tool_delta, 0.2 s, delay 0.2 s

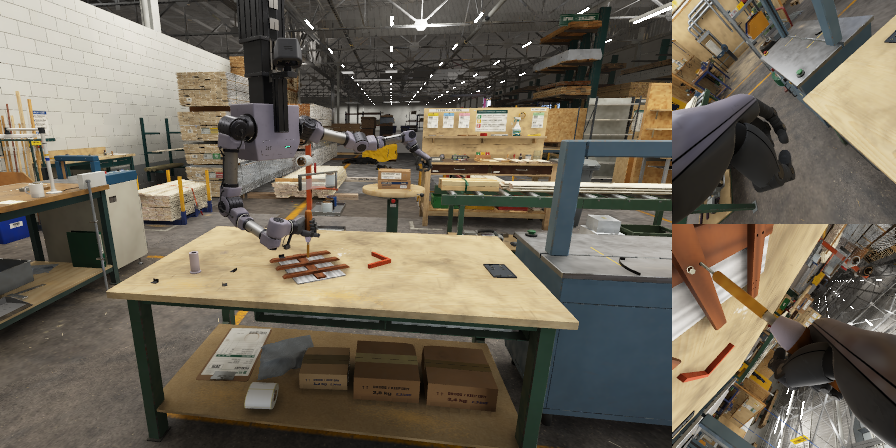R -62 455 1584, 99 11 7, -8 13 99, 0, tips 35 63 104, 21 37 68, 5 36 68, -11 32 64, -25 30 62. L 526 273 2239, 0 100 1, -96 0 28, 2, tips 16 -34 109, 22 -59 110, 5 -43 74, -11 -40 66, -27 -38 59. Base. Camera 1384, 0 26 97, 100 0 0

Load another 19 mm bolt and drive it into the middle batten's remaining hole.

R500498499500500500500t499503499i500507489m501510489r500510488l499509485 L500500500t500500500i500500500m500500500r500500500l500500499 B500500500
